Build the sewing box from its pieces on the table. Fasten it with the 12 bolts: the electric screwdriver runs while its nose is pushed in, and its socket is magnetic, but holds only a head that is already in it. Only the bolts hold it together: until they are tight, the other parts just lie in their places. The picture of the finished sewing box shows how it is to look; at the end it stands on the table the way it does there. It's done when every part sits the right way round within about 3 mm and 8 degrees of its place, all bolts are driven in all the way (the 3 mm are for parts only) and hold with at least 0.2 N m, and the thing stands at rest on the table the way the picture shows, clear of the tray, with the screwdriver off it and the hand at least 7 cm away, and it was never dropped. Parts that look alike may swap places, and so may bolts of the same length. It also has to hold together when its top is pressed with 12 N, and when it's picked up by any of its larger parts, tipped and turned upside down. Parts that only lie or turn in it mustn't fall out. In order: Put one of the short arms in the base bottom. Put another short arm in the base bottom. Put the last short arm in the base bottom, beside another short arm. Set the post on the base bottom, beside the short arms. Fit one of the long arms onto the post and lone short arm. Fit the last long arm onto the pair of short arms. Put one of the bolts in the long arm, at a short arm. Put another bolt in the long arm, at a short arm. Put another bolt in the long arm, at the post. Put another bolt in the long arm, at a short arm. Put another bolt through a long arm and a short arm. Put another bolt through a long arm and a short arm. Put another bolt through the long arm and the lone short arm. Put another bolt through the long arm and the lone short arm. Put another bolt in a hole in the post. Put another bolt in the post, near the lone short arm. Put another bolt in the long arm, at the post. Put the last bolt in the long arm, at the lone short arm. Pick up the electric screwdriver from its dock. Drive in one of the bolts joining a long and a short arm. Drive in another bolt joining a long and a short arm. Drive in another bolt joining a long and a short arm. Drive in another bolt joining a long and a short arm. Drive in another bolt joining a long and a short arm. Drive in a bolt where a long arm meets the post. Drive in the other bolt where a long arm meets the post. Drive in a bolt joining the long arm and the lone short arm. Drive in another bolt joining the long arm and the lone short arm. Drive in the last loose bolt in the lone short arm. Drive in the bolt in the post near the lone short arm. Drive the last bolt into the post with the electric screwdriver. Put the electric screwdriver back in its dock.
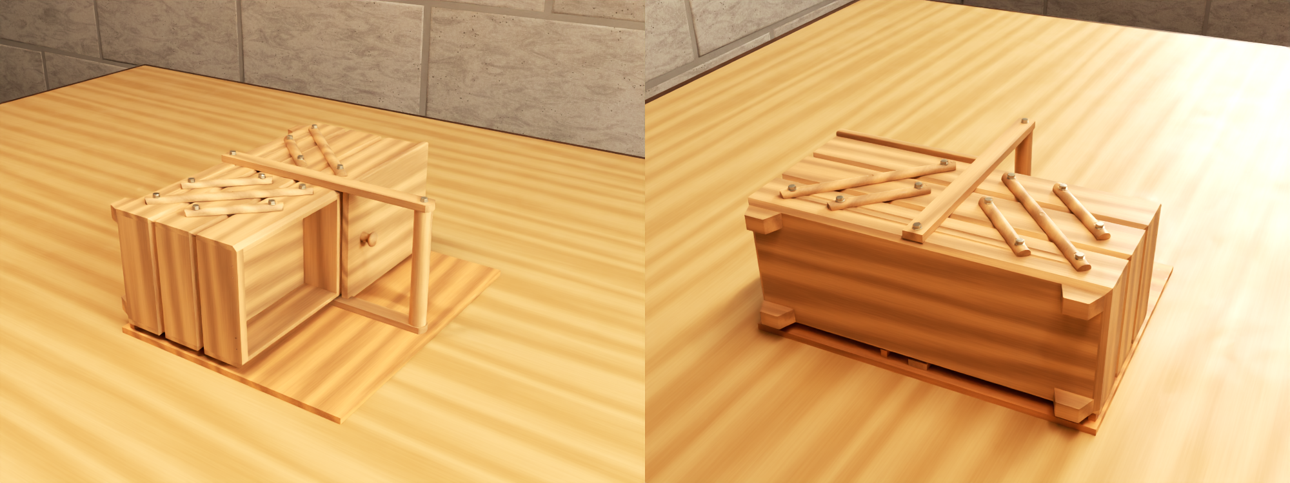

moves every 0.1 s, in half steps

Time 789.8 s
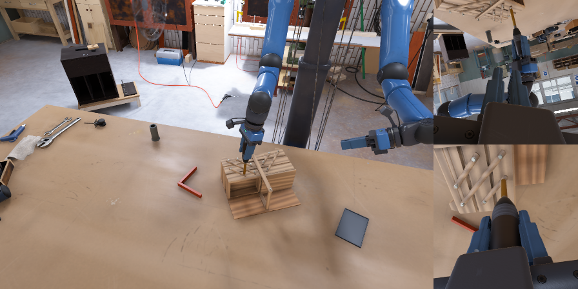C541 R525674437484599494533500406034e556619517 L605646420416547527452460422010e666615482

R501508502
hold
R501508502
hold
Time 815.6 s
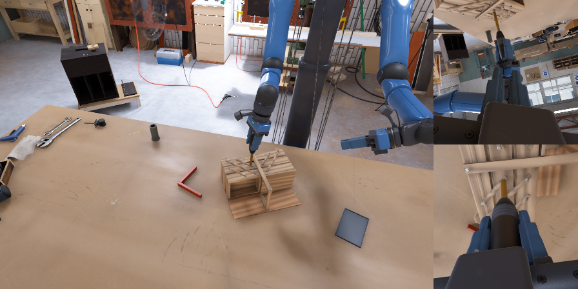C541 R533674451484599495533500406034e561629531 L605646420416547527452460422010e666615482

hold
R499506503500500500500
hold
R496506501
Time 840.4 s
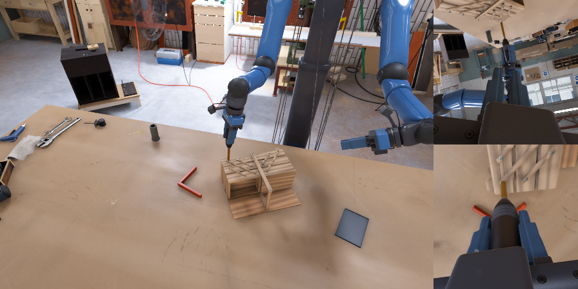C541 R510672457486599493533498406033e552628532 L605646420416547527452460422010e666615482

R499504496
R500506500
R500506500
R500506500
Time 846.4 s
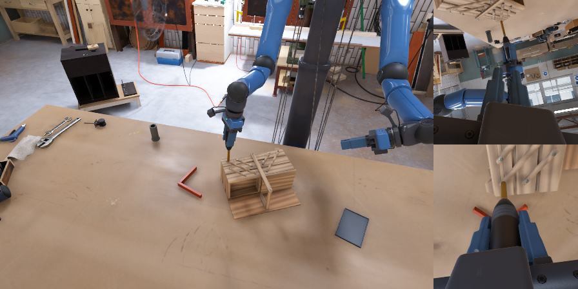C541 R510674457487599495533500406033e551627531 L605646420416547527452460422010e666615482

hold
hold
hold
hold
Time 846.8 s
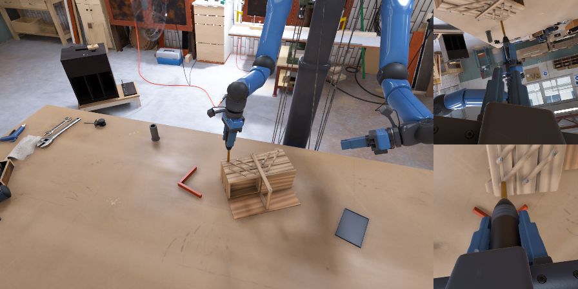C541 R510675457487599495534500406033e551627531 L605646420416547527452460422010e666615482

hold
hold
hold
hold
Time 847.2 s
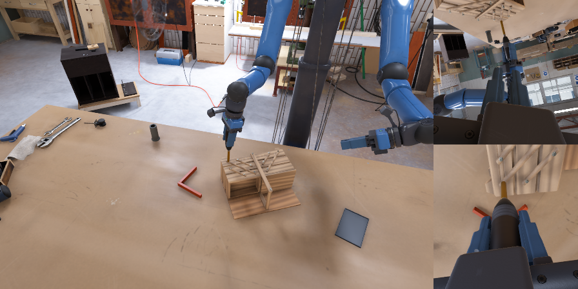C541 R510675457487599495533500406033e551627531 L605646420416547527452460422010e666615482

hold
hold
hold
hold
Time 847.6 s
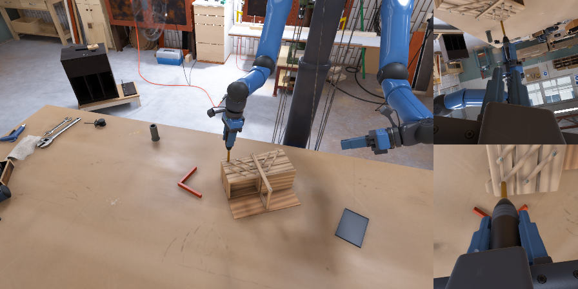C541 R510675457487599495533500406033e551627531 L605646420416547527452460422010e666615482

hold
hold
hold
hold
hold
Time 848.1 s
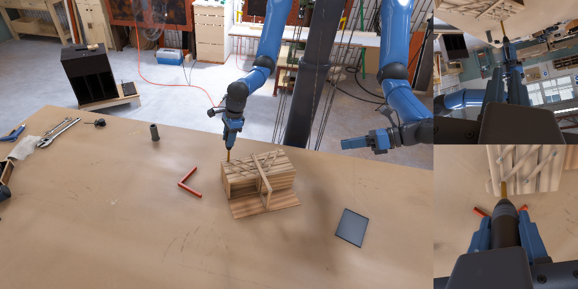C541 R510675457487599495533500406033e551627531 L605646420416547527452460422010e666615482

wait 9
R500500500
R503486501
R511476496
R536474481
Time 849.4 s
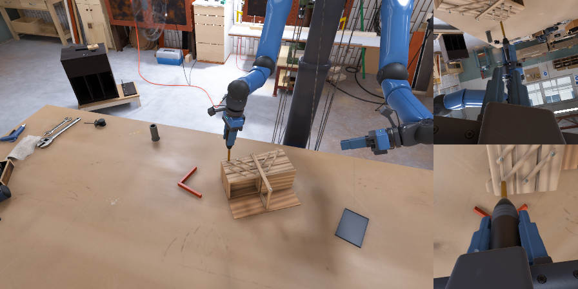C541 R511672456487599495533500406033e552627531 L605646420416547527452460422010e666615482

R558478468
R575484457
R584488451
R585490453
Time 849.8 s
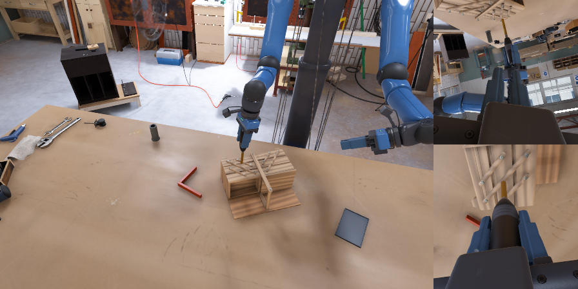C541 R526669447486599495533500406033e557625526 L605646420416547527452460422010e666615482

R575490461
R552492473
R529496482
R512498493
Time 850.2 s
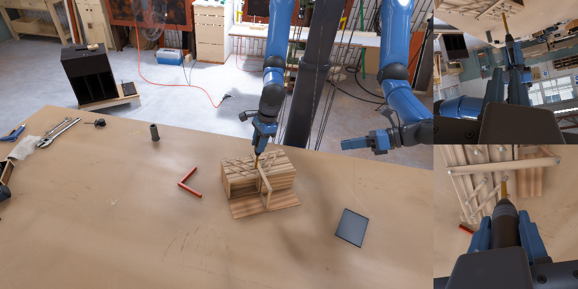C541 R538668441487599495533500406033e561623521 L605646420416547527452460422010e666615482

hold
hold
hold
hold
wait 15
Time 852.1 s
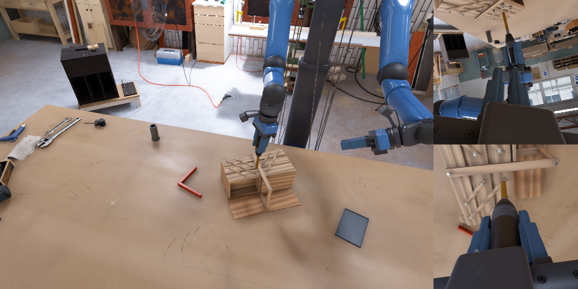C541 R538668440487599495533499406033e561623521 L605646420416547527452460422010e666615482

R501500502499500503500
R500506504497500508500
R500512506495500509500
R500516504496500506500
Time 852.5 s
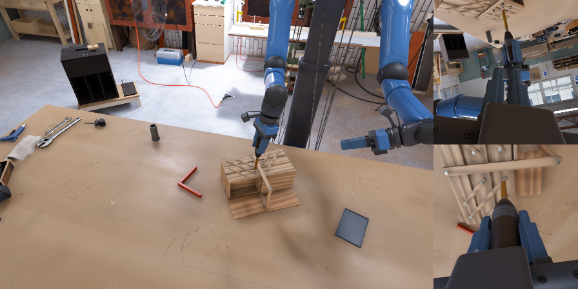C541 R538670441482598492533499406033e562624523 L605646420416547527452460422010e666615482

R499512503
R499506503
R498502501
hold
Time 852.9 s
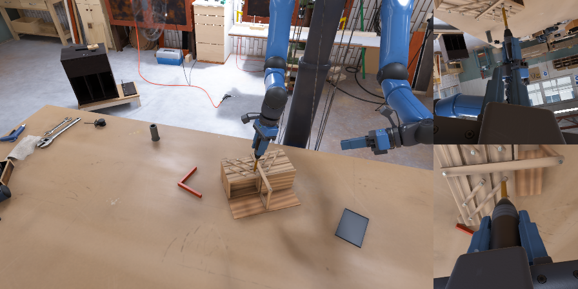C541 R538672441482598492533498406033e563625524 L605646420416547527452460422010e666615482

R500500500
R498502501
R498504501
R500506500
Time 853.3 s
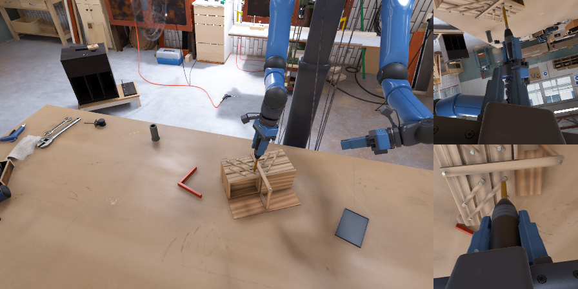C541 R538672441482598492533498406033e562625524 L605646420416547527452460422010e666615482

R500508500
hold
R500506500
R500508500
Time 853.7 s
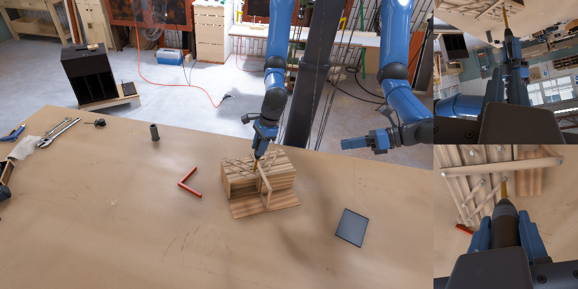C541 R538673441482598492533498406033e563625524 L605646420416547527452460422010e666615482

hold
R498504501
hold
R498506501
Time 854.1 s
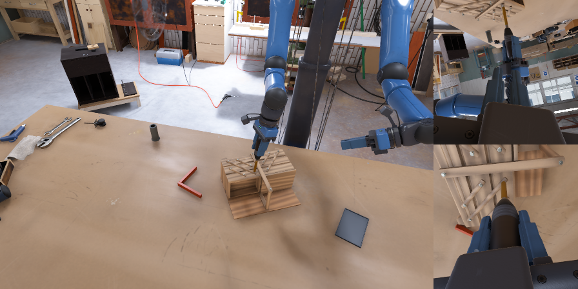C541 R538673441482598492533498406033e563625524 L605646420416547527452460422010e666615482

hold
hold
R498506501
hold
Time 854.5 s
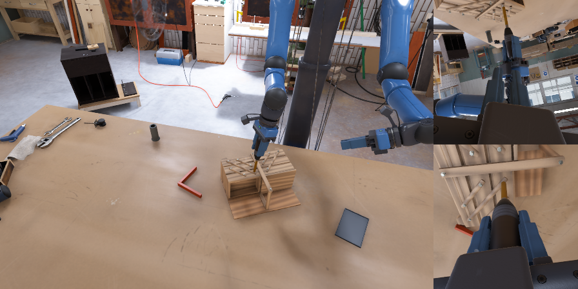C541 R538673441482598492533498406033e562625524 L605646420416547527452460422010e666615482

hold
hold
hold
R498506501
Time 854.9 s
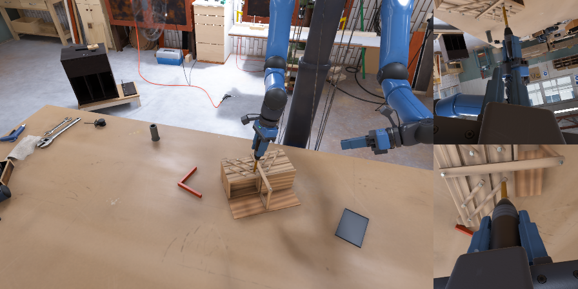C541 R538673441482598492533498406033e562625524 L605646420416547527452460422010e666615482

hold
hold
hold
hold
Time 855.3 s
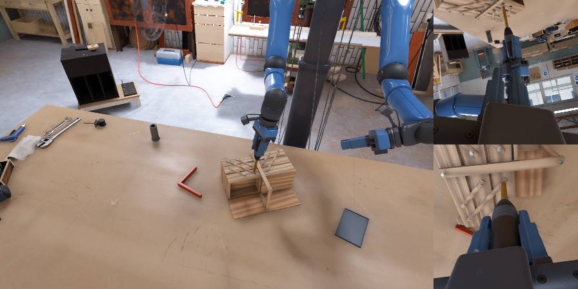C541 R538673441482598492533498406033e562625524 L605646420416547527452460422010e666615482

hold
hold
hold
hold
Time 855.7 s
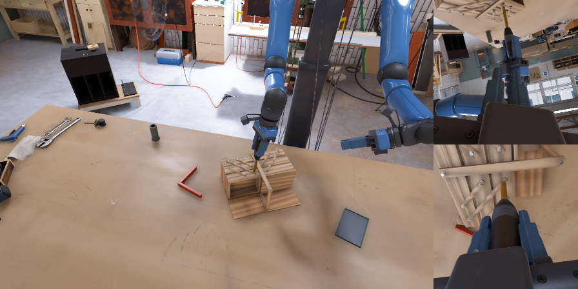C541 R538673441482598492533498406033e562625524 L605646420416547527452460422010e666615482

hold
hold
hold
hold
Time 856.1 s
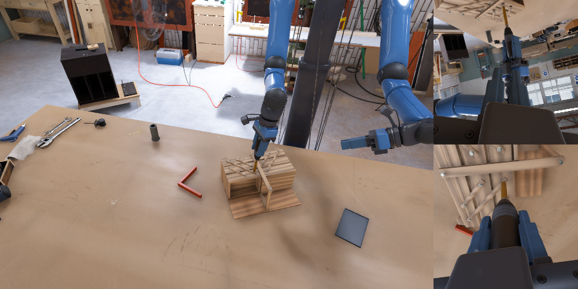C541 R538673441482598492533498406033e562625524 L605646420416547527452460422010e666615482

hold
hold
R498506501
R497506499502500499500
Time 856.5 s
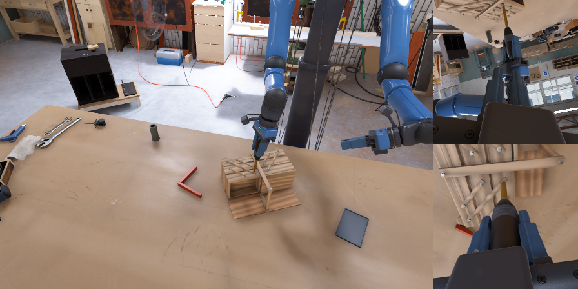C541 R538673441482598492533498406033e562625524 L605646420416547527452460422010e666615482

hold
R498506501501500497500
R498506501
R498506501
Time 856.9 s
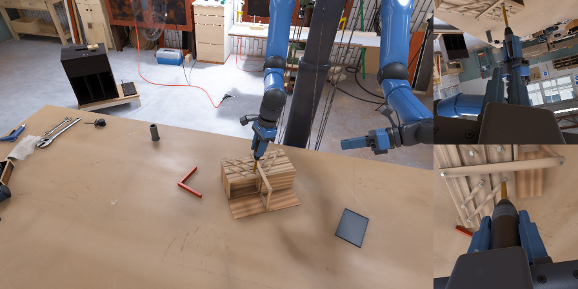C541 R537673441483598493533498406033e562624523 L605646420416547527452460422010e666615482

R498506501502500499500
R497506499501500497500
R497508499
R498508501502500499500
